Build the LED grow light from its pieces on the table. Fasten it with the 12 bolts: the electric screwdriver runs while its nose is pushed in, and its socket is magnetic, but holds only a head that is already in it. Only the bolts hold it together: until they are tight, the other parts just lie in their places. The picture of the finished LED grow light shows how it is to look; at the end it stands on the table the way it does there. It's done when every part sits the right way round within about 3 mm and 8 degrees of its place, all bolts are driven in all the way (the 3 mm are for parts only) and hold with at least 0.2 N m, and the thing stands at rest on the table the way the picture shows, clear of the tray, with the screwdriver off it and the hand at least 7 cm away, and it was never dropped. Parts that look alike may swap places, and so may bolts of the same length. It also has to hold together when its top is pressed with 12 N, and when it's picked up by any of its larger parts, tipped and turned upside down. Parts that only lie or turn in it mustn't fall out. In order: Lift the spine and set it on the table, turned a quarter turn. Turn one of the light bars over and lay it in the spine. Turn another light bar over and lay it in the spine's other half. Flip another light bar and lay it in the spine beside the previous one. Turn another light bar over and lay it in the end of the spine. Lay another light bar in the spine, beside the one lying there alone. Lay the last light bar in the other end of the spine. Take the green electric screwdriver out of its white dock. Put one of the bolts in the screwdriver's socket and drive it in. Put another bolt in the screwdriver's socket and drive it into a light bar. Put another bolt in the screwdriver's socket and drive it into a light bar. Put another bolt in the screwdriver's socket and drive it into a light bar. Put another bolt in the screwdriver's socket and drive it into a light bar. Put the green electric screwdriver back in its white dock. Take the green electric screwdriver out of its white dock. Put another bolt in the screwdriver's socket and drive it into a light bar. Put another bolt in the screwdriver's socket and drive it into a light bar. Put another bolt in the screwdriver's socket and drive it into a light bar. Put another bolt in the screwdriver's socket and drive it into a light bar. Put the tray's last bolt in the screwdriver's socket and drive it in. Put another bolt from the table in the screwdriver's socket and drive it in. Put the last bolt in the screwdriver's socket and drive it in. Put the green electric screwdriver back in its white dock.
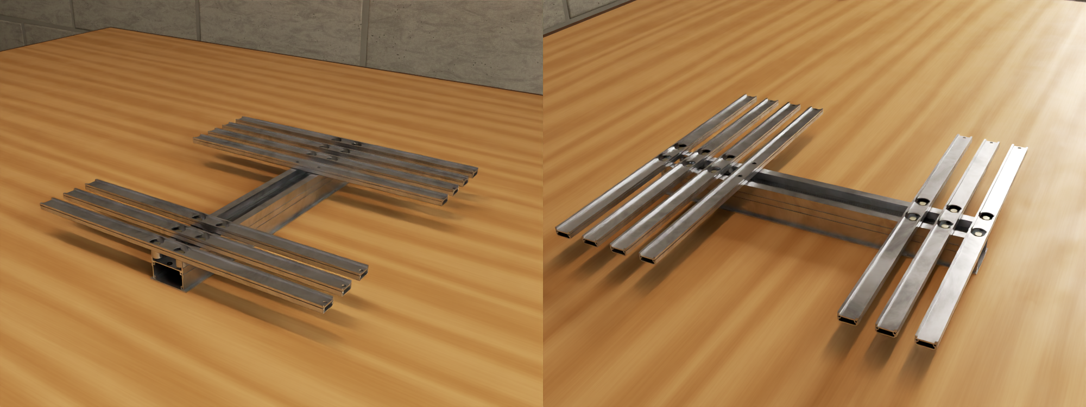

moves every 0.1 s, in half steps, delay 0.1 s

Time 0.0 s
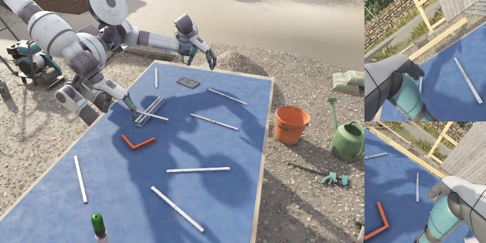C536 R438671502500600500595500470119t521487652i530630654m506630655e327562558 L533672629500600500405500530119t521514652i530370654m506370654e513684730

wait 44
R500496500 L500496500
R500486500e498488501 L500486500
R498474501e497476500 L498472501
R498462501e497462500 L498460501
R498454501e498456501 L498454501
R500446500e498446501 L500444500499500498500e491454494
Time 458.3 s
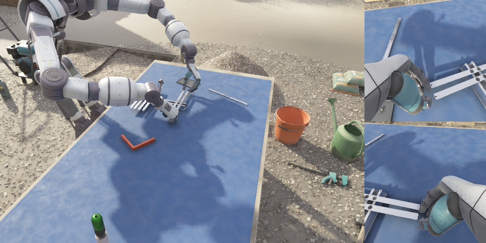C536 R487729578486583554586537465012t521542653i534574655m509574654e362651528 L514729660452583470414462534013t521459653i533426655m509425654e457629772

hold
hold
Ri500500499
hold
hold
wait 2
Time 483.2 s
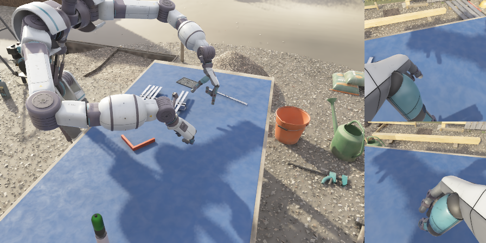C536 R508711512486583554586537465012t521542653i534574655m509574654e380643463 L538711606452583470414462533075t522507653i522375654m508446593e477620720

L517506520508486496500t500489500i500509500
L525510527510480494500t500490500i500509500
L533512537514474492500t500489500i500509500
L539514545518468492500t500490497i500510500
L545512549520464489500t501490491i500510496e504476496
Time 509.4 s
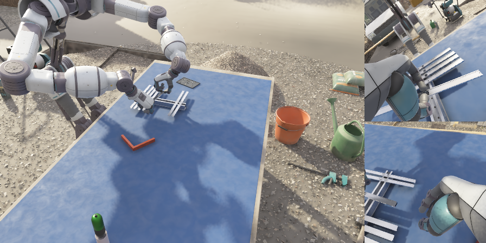C536 R454710571482583553588537471012t521542653i534574655m509574655e332636512 L476719628497600500595503469001t524458633i527429636m508444578e464628711

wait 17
L500502500
L500506502
L498514502
L498522502502500502500e496508490
L496528500
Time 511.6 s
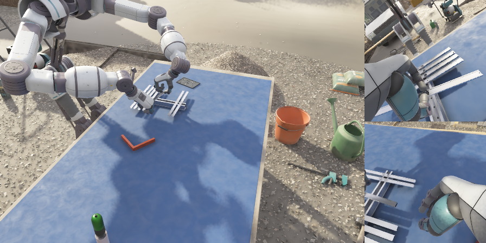C536 R454710571482583553588537471012t521542653i534574655m509574655e332636512 L476722628497600500595503469001t524458633i527429636m508444578e464630710

L496528498
L496528500
L500522500
L500518500
L500516500
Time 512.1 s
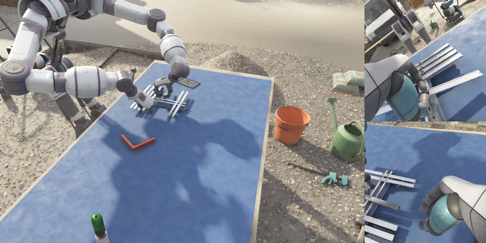C536 R454710571482583553588537471012t521542653i534574655m509574655e332635513 L476728628496600501595504470001t524458633i527429636m508444578e463633708

L500514500
L500512500
L500510498
L500506500
L500504500
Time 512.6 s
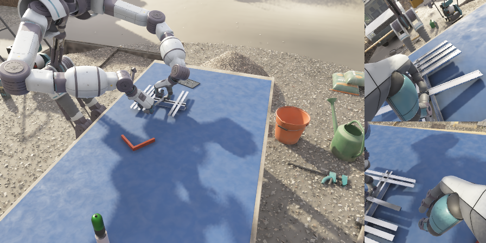C536 R454710571482583553588537471012t521542653i534574655m509574655e332636513 L476731628496600501595504469001t524458633i527429636m508444578e462635707

hold
Lt501495498i501506497
hold
hold
hold
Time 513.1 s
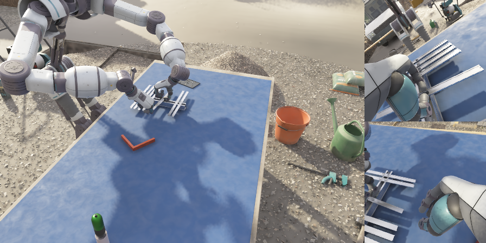C536 R454710571482583553588537471012t521542653i534574655m509574655e332636513 L475731628496600501595504469001t524458633i527429636m508444578e462635708

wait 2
Lt501497499i501504498
Lt500499500i500501500
Lt500501500i500499500
hold
Lt500502500i500498500
Lt500502500
Lt500504500i499495500m500501504
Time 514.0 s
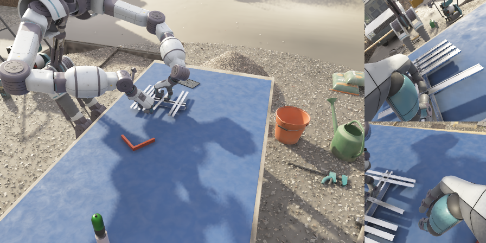C536 R454710571482583553588537471012t521542653i534574655m509574655e332636513 L476732628496600501595504469004t524460633i527427637m508444578e462636708

Lt500507500i499492499m500501507
Lt500505500m500500507
Lt500502500m500500508
Lt500499500m500500507
Lm500501505
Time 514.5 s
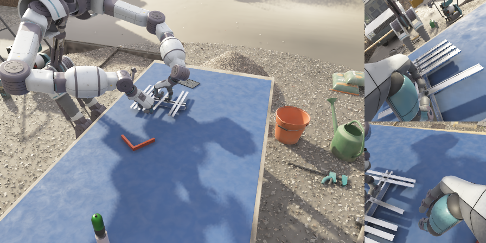C536 R454710571482583553588537471012t521542653i534574655m509574655e332635513 L476731628496600501595504469012t524465633i526419636m508445590e462636708

Lm500500503
hold
L500498500m500500501
L500496500
L500490500e502488498
L500482500
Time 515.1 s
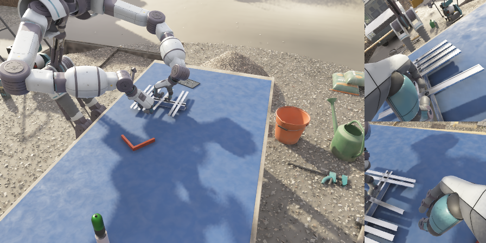C536 R454710571482583553588537471012t521542653i534574655m509574655e332635513 L475731628496600501595504469012t524464633i526419636m508446593e462635708

L500470500
L500460502502500500500
L500452502
L500454500e508472510
L500468500
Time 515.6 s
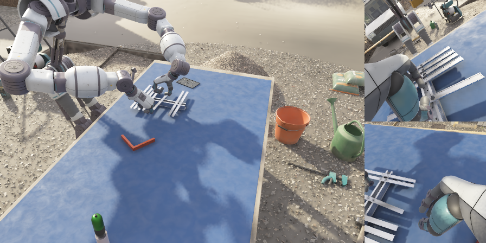C536 R454710571482583553588537471012t521542653i534574655m509574655e332635513 L475720628497600501595503469012t524464633i526419636m508446593e464629710

L500482500
hold
L500500500
hold
hold
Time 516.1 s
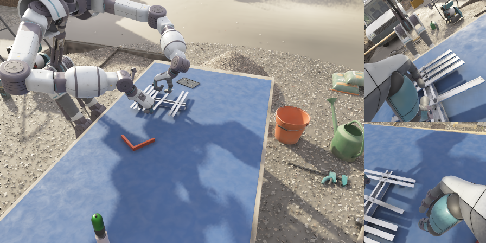C536 R454710571482583553588537471012t521542653i534574655m509574655e332635513 L475719628496600502595504469012t524464633i526419636m508446593e464628710

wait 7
L500498500
hold
L500496500
L502492502
L504488508
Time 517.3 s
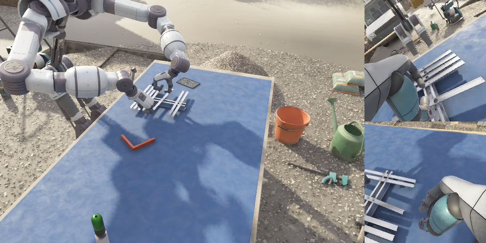C536 R454710571482583553588537471012t521542653i534574655m509574655e332635513 L476717628496600502595504469012t524464633i526419636m508446593e464627711

L506490518
L509492530
L513496542e505488536
L515498548
L513502546
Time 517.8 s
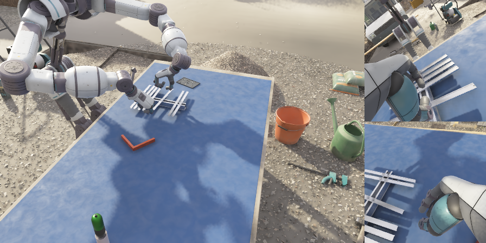C536 R454709571482583553588537471012t521542653i534574655m509574655e332635513 L478716636497600501595504469012t524464633i526419636m508446593e466625718

L511504538
L509502526
L506500516
hold
hold
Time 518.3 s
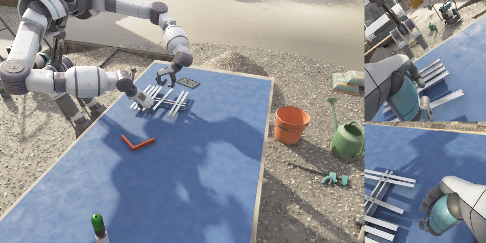C536 R454710571482583553588537471012t521542653i534574655m509574655e332635513 L480716642496600501595504469012t524464633i526419636m508446593e466625723

hold
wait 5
Lt501502504i500498504m500500503
Lt501513514i498484515m499498519
Lt501526519i502466518m498476546
Lt500537515i504459511m500447555
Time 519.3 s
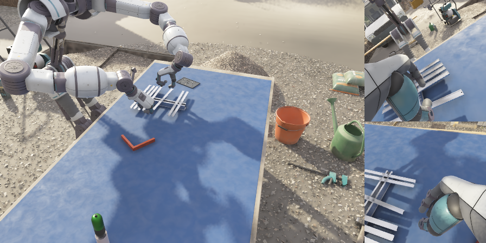C536 R454710571482583553588537471012t521542653i534574655m509574655e332635513 L480716642496600502595504469052t525485651i526391654m507433631e466625723

Lt498534505i506472503m502436538
Lt497522498i507489499m502457514
Li505497499m501473500
hold
hold
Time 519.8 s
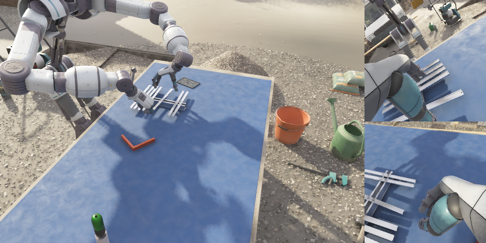C536 R454710571482583553588537471012t521542653i534574655m509574655e332635513 L480716642496600502595504469119t522514652i533374655m509372655e466625723

hold
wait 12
Lt499499500i500499499m500501500
R502506504 L500500500500496500500t499496501i500502500m500505500
R504512512 L500500502500492498500t500493501i500505499m500508500
R507526524 L500500506502486496500t500491501i501505499m500510500e502492516
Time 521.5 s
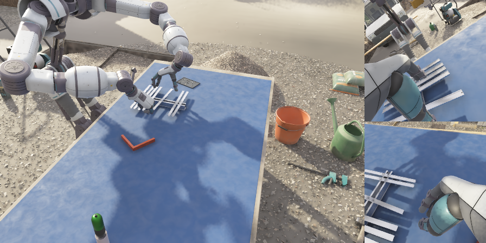C536 R454711572482583553588537471012t521542653i534574655m509574655e333636513 L480716642497600502596503472112t521510653i533379656m509375654e466625724

R511538534500498500500 L500502508504478494500t500490500i501505498m500510500
R511548542 L500502510504468492500t500490500i500506499m500510500
R513550544 L500504512504460490500t500489500i500508500m500511500e501492544
R511542538 L502502514506456490500t500489500i500509500m500511500
R507530526 L502502516506454490500t500489500i500510500m500511500
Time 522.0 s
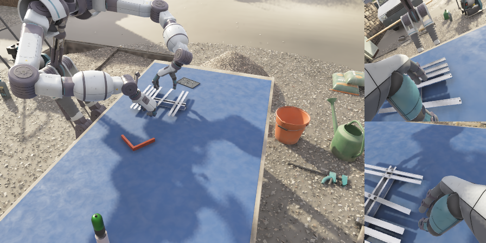C536 R458722582482583553588538472012t521542653i534574655m509574655e339643516 L481717646504600507600495504077t522491653i534393655m509394654e466623732

R502516514 L500504514506452488500t500489500i500510500m500510500
L500504514506452488500t500490500i500511500m500510500e499484550
L500502514506454488500t500490500i500511500m500511500
L502502516504454488500t500491500i500511500m500511500
L502504516504452488500t500491500i500510500m500511500
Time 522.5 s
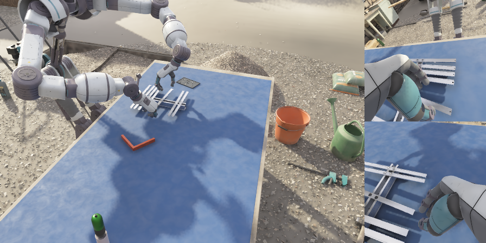C536 R458724583482583553589537472012t521542653i534574655m509574655e340644517 L481718649510598515590484540047t522477653i534409655m509409655e466620744

L504504516506452488500t500491500i500510500m500511500e495480542
L502504514506454488500t500491500i500511500m500511500
L502502514506454488500t500490500i500506500m500505500
L500504514506454488500t500490500i500506500m500505500e497476532
L502504514506454488500t500499499i500503499m500502499
